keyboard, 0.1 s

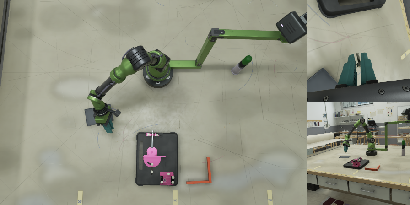R -213 1246 92, 18 78 -60, -19 -57 -80, 14. Camera 1364, 1 98 18, 100 -1 0

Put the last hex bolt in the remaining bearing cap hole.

> d14 r2 s13 k1 q6 j4 x14
